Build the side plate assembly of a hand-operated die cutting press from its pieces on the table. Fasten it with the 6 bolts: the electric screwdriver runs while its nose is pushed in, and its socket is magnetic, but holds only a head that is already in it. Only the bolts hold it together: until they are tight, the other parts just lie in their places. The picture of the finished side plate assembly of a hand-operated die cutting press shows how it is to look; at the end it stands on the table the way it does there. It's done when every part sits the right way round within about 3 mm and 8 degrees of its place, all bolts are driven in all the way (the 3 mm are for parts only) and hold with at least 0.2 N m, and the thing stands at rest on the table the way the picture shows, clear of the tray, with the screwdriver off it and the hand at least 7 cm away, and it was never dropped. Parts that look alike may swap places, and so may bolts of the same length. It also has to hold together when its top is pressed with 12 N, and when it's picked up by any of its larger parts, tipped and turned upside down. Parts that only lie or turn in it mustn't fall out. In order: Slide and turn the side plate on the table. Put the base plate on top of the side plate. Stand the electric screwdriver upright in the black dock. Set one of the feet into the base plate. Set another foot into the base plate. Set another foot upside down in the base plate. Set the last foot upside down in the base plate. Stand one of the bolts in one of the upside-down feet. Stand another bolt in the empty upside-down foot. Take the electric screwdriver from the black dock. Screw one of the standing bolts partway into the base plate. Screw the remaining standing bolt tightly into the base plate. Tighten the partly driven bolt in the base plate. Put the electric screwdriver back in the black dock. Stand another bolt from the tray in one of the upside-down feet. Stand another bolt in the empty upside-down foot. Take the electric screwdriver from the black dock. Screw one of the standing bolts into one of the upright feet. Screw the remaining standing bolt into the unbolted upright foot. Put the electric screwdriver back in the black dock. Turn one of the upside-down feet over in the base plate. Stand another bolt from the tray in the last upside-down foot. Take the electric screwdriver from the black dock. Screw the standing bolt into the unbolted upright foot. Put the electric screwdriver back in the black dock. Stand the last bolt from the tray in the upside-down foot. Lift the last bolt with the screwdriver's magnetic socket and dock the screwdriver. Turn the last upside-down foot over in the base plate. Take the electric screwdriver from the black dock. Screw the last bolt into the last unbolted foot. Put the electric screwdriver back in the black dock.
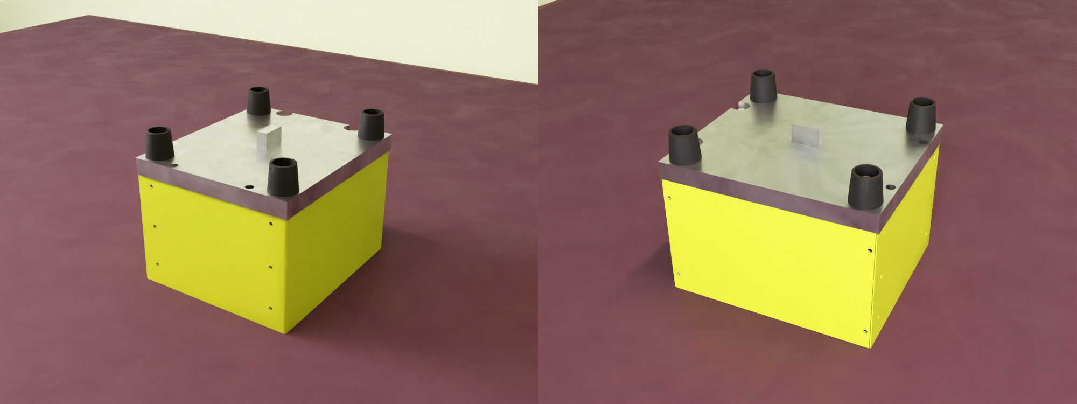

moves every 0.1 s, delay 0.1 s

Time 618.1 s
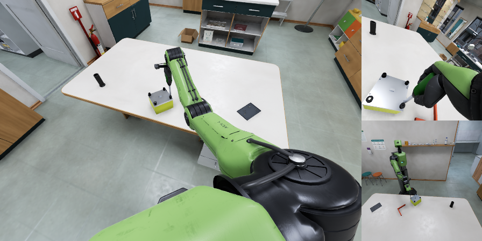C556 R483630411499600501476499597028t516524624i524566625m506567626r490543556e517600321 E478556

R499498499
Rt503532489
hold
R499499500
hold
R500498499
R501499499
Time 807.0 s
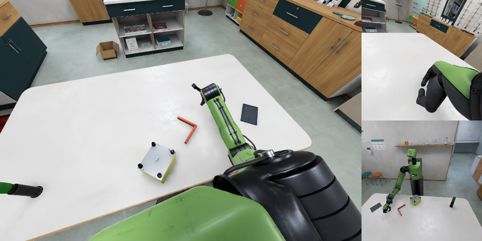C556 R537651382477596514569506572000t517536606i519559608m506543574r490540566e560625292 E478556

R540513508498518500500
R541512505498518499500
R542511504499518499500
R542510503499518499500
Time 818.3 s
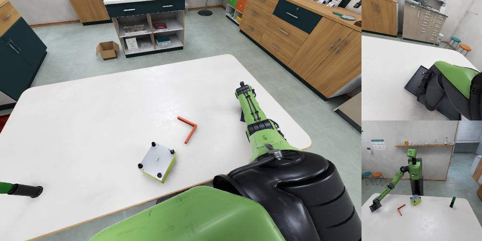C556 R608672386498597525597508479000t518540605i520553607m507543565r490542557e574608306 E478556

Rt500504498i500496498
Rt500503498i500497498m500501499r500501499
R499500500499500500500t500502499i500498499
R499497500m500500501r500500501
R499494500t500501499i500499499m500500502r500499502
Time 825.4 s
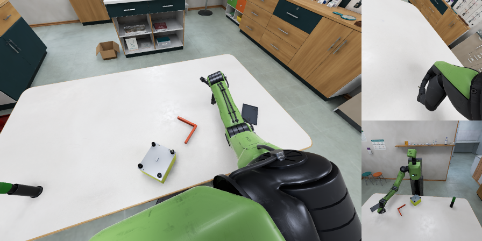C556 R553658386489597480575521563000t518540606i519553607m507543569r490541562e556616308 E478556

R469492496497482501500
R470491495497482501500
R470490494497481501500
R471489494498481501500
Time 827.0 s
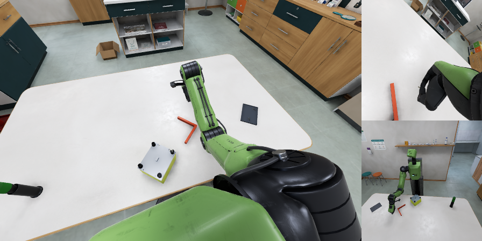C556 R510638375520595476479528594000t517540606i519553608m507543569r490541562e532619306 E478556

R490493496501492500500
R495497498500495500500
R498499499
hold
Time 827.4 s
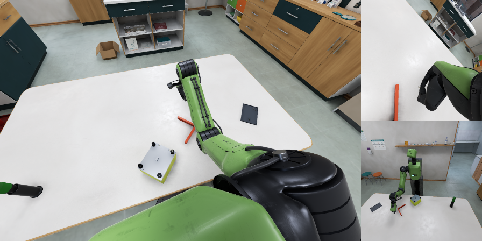C556 R506634373524595480467527590000t517540606i519553608m507543569r490541562e529619306 E478556

hold
hold
B497500502
R497500500 B489500509
R491499499500498501500 B479500519
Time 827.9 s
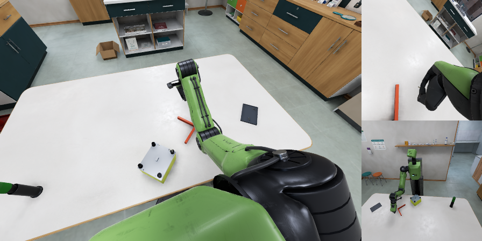C556 R506634373524595480467528590000t517540606i519553608m507543569r490541562e529619305 E478556

R485498498500496502500 B468499529
R482497498500495502500 B458498537
R482498498500495502500t501501500 B449498543
R484499498500496502500 B443497547
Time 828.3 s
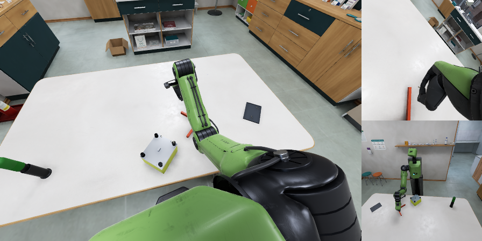C556 R500634373523595480462528588000t517540606i519553608m507543569r490541562e525618305 E478556

R487500498500497502500 B437497553
R489500498500497502500 B434497555
R492500498t500501499 B432496556
R494499499500499501500 B431496557
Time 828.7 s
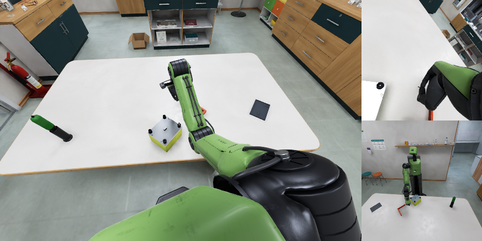C556 R494634373521596481456527586000t518540606i519553608m507543569r490541562e521618305 E478556

B433496554
R502500501 B437497551
R505501501500501499500 B442497547
R508501502500502499500 B449498542
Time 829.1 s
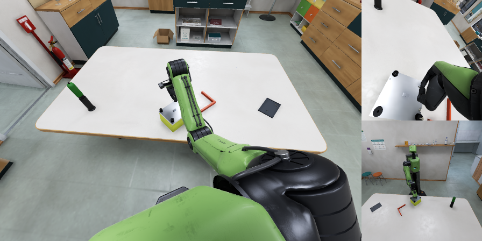C556 R493634373521596481455527585000t518540606i519553608m507543569r490541562e520617306 E478556

R510500502500502499500 B457498535
R513501502500503498500 B466499527
R515501502500504498500 B476499519
R517501502500505498500 B487499510
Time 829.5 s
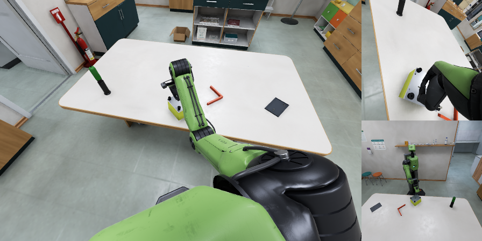C556 R497634373522596481459527587000t518540606i519553608m507543569r490541562e523618306 E478556

R517501502500505498500
R515502501500504498500
R511501501
R506500500500501499500
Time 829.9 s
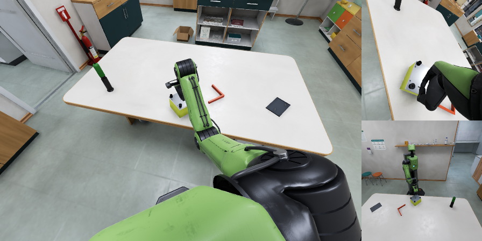C556 R504634373524595480465528590000t518540606i519553608m507543569r490541562e527619306 E478556

R502499499
hold
hold
hold
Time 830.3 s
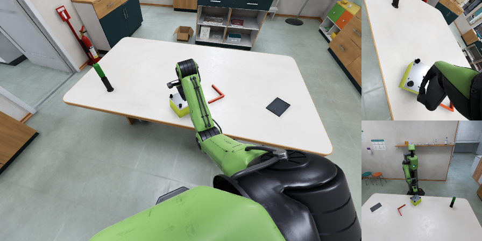C556 R506634373524595479467528590000t518540606i519553608m507543569r490541562e528619306 E478556

hold
hold
B500500500
R499502500501498500500
R499503500503495499500
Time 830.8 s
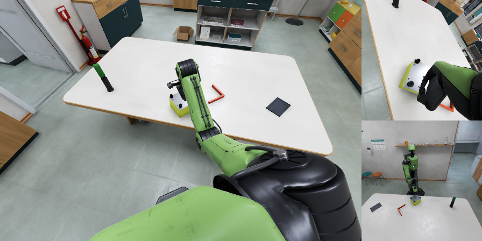C556 R506634373524595480466528590000t518540606i519553608m507543569r490541562e528619306 E478556

R498505501506491499500
R497507501508488498500
R497508501510486498500
R497507501510485497500
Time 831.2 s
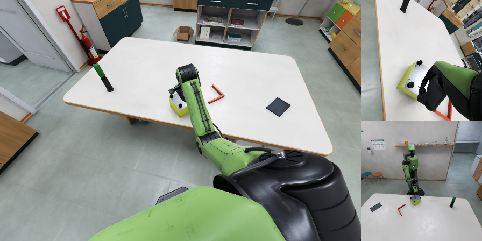C556 R505637374528596492454521586000t518540606i519553608m507543569r490541562e529621303 E478556

R496507500510485497500
R496506500511486496500
R497505500511486496500
R497503501511486496500
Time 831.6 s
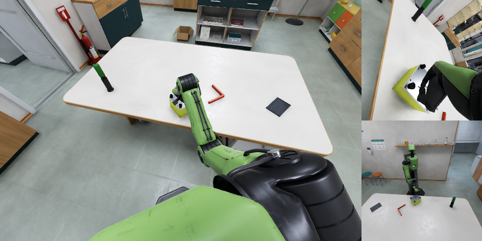C556 R504639375533593514437511577000t518540606i519553607m507543569r490541562e530626296 E478556

R497503500512487496500
R497502499512487495500
R497500498512487495500
R497498498512488495500
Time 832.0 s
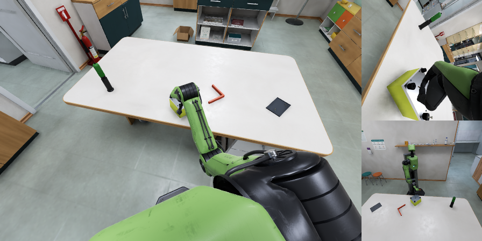C556 R502640376534587536423504564000t518540606i519553607m507543569r490541562e532630288 E478556

R498498498512489495500
R498498498511491495500
R499498499508493496500
R499498499505496498500
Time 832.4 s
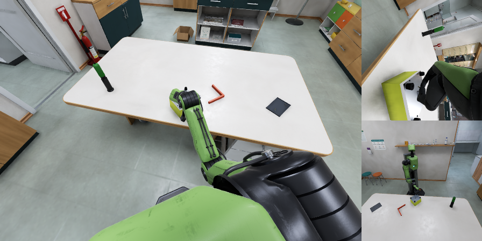C556 R501639376534576555415500552000t518540606i519553607m507543569r490541562e533633281 E478556

hold
hold
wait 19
R500501500
R500503499
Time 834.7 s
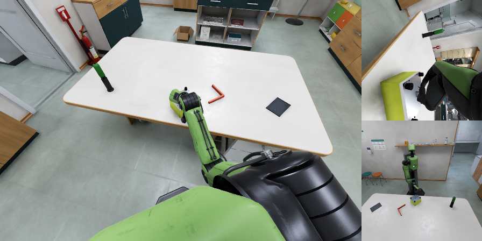C556 R501638376533574558414499550000t518540606i519553607m507543569r490541562e534634279 E478556

R501504498
R501505497500499499500
R501505497
R501506497
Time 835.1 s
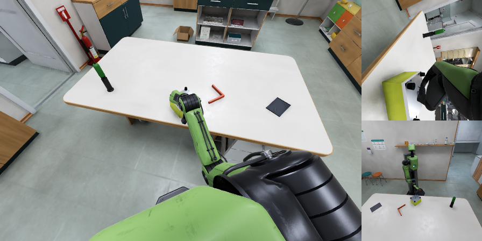C556 R502640375533574558413500550000t518540606i519553607m507543569r490541562e534634278 E478556

R501505499
R501504500
R500503501
hold
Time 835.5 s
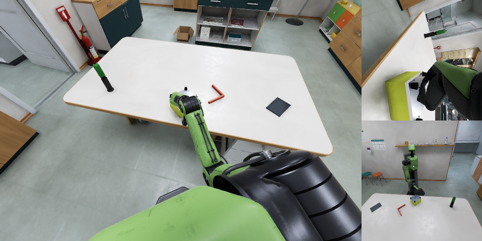C556 R502642375533574558413500550000t518540606i519553607m507543569r490541562e535635277 E478556

hold
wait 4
R500501500
hold
hold
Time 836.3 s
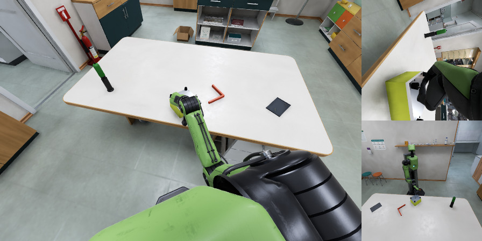C556 R502642375533574558413500550000t518540606i519553607m507543569r490541562e535635277 E478556

hold
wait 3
R499500501
R499500503
R498501504
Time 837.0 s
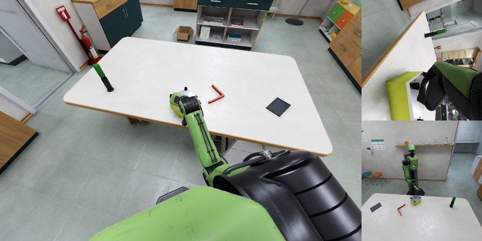C556 R502642375533574558413500550000t518540606i519553607m507543569r490541562e535635277 E478556

R499501503
R499501502501500500500
R500500501504497498500
R500500499507495496500
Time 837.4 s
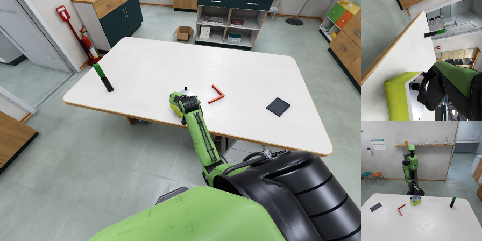C556 R501643376533573559413500549000t518540606i519553607m507543569r490541562e534634278 E478556

R500500498509494496500
R499500498510494496500
R499501498510494496500
R499501498510495496500
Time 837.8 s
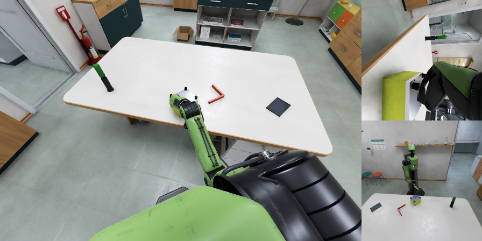C556 R501642376532562571409499541000t518540606i519553607m507543569r490541562e536636273 E478556

R500501497509495496500
R500500497509495496500
R499501498510496496500
R499501498510496497500
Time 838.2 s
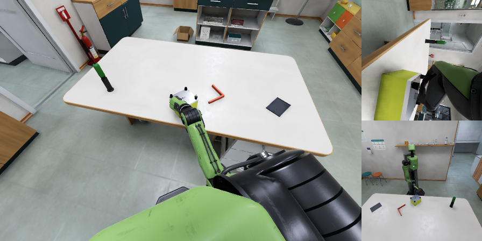C556 R501642376530550581406500535000t518540606i519553607m507543569r490541562e537637267 E478556

R500501498510497497500
R500501497510497497500
R500501497510497497500
R500501498509498497500
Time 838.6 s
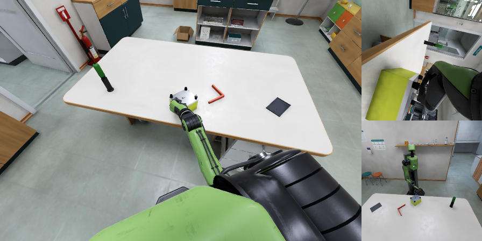C556 R501642375528536589405499530000t518540606i519553607m507543569r490541562e539638261 E478556

R500501499505499498500
hold
hold
R500500500500500500500
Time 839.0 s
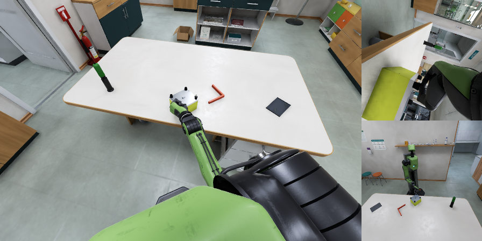C556 R501642375527530592404500528000t518540606i519553607m507543569r490541562e540638259 E478556

hold
hold
hold
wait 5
Ri500499499
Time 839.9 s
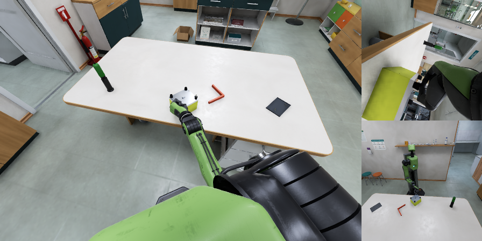C556 R501642375527530592404500528000t518540606i519553607m507543569r490541562e540638259 E478556

Rt500501500i500499500
Rt500499500i500501500
Rt500497500i500503500
Rt500495500i499504500
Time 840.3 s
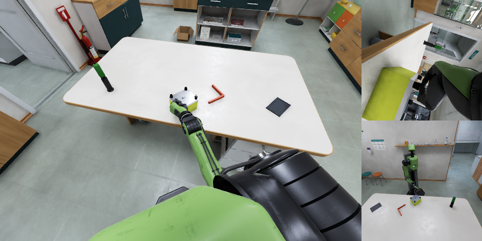C556 R501642375527530592404500528000t518540606i519554607m507543569r490541562e540638259 E478556

Rt500493501i499507500m500500502r500499502
Rt500494501i499506500r500499503
Rt500496500m500500502r500499503
Rm499500502r500500502
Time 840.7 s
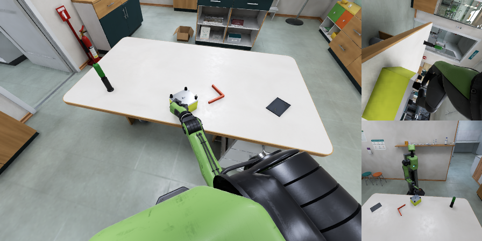C556 R501642375527530592404500528004t518533607i518561607m507543571r490540564e540638259 E478556

Rm499500502
R500500501t500499500i500501500m500500502r500500501
R500499503502500499500m500500502
R501499506504499499500
R502500508506499498500
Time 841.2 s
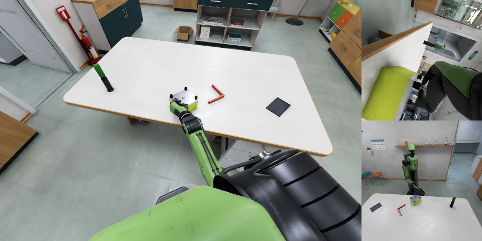C556 R501642376527528592404500528007t518531606i518563608m506543574r490540566e540638259 E478556

R503499509507499498500
R503499508506499498500
R502499505504500499500
hold
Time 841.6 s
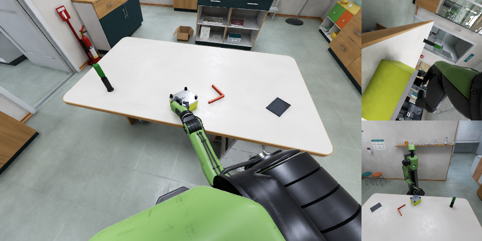C556 R502641379527519595404500527007t518531606i518563608m506543574r490540566e541638261 E478556

R500499501501500500500
R500500500t500502500i500498500
R500500500t500505500i500495500
hold
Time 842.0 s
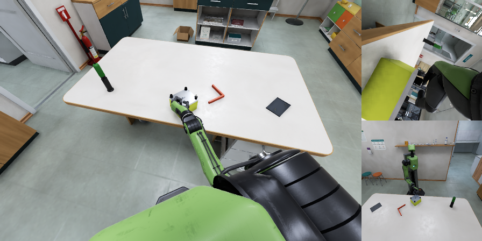C556 R502641379526518595404499527005t518532606i518562608m506543574r490540566e542638261 E478556

Ri501495500
Ri501495500
Rt500501500i501495500
Rt500502500i500495500
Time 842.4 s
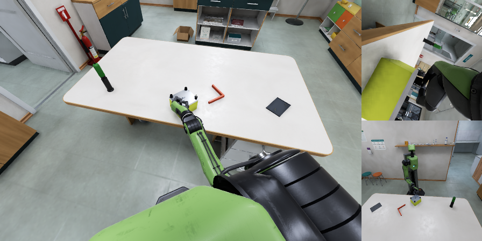C556 R502641379526518595404499527000t518536606i519556608m506543574r490540566e542638261 E478556

Rt500503500i500496500
Rt500503500
Rt500504500
R500500499t500504500
R499500498t500501499i500497498
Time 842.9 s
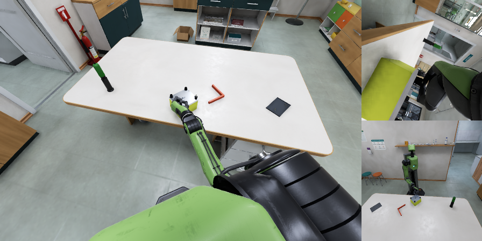C556 R502641379526518595404499527000t518539607i519552608m506543574r490540566e542638261 E478556

R498500497t500501498m500500498r500500498
R498500497i501497498m500500497r500500497
R499500497
Rm500500498r500501498
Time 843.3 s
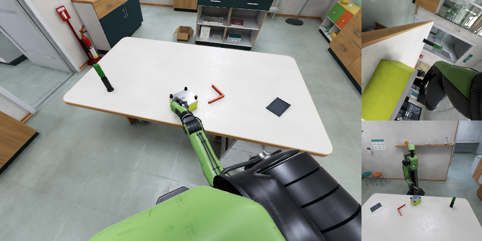C556 R501641378526518595404500527000t517540606i519551608m506543572r490540564e541638260 E478556

R499501498500500500500i500498499m500500498
hold
R499500498r500500499
hold
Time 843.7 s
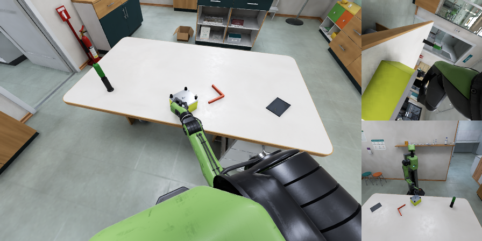C556 R501641378526518595404500527000t517540606i519551608m506543570r490541562e541638259 E478556

R499500499
R499500499
hold
hold
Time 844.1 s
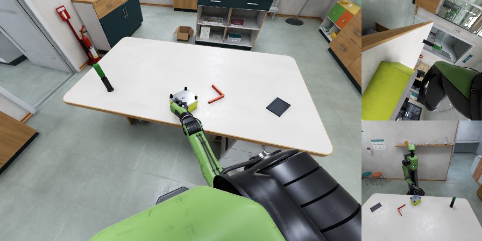C556 R501641377526518595404499527000t517540606i519551608m506543570r490541561e541638259 E478556

hold
hold
hold
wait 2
R500497500
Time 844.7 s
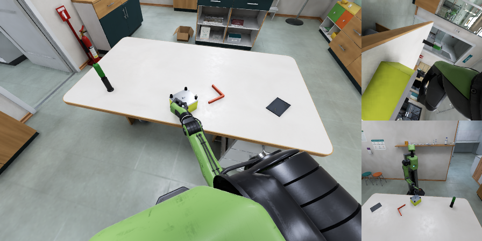C556 R501641377526518595404500527000t517540606i519551608m506543570r490541561e541638259 E478556

R500495500499500500500
R500492500498500500500
R501491500495501501500
R501491500491502503500
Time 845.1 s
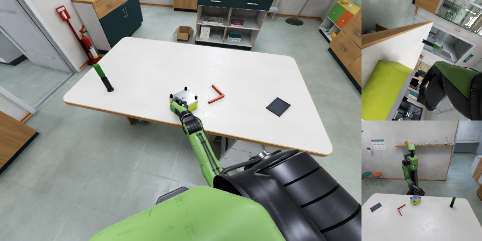C556 R501639377526520594404500527000t517540606i519551608m506543570r490541561e540638259 E478556

R500493499487503504500
R499494499485504505500
R498494498483505506500
R499494498483506506500
